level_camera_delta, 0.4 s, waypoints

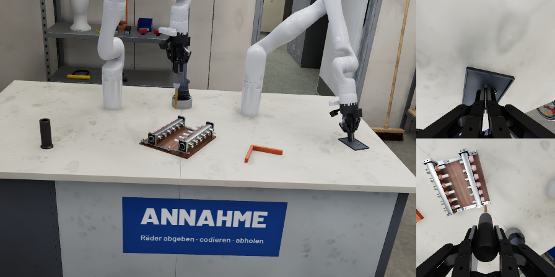R -92 528 1828, 0 100 0, -73 0 68, 31. L 679 776 1785, 20 95 -26, 79 0 62, 2. Camera 1566, 3 42 91, 100 -7 0

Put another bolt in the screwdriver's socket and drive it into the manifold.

R511498489498493497469 L500489500500500500498
